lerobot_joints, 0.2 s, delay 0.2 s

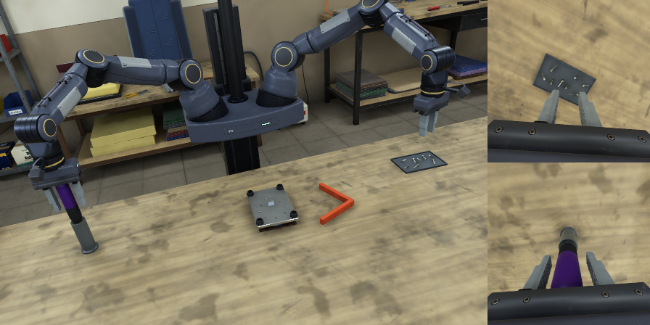R joints 55 53 44 49 -53 80 -21, 509 -587 162, 1 0 -100, 0 -100 0, 54. L joints 52 48 40 70 -51 69 14, 504 496 133, 0 0 -100, 34 -94 0, 30. Torso joints 534. Base. Camera 1398 -246 688, -85 14 -50, 23 97 -12
{"right_j1.pos": 54.7, "right_j2.pos": 53.2, "right_j3.pos": 44.4, "right_j4.pos": 49.4, "right_j5.pos": -52.9, "right_j6.pos": 79.5, "right_j7.pos": -20.5, "right_grip.pos": 49, "left_j1.pos": 52.3, "left_j2.pos": 47.9, "left_j3.pos": 39.9, "left_j4.pos": 70.0, "left_j5.pos": -51.0, "left_j6.pos": 68.8, "left_j7.pos": 13.8, "left_grip.pos": 27, "t1.pos": 534.4, "forward.pos": 0.0, "left.pos": 0.0, "turn_left.pos": 0.0}

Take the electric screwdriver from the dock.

{"right_j1.pos": 54.6, "right_j2.pos": 53.7, "right_j3.pos": 44.3, "right_j4.pos": 49.0, "right_j5.pos": -52.8, "right_j6.pos": 79.8, "right_j7.pos": -20.6, "right_grip.pos": 13, "left_j1.pos": 52.3, "left_j2.pos": 47.9, "left_j3.pos": 39.9, "left_j4.pos": 70.0, "left_j5.pos": -51.0, "left_j6.pos": 68.9, "left_j7.pos": 13.9, "left_grip.pos": 27, "t1.pos": 534.1, "forward.pos": 0.1, "left.pos": 0.0, "turn_left.pos": 0.0}
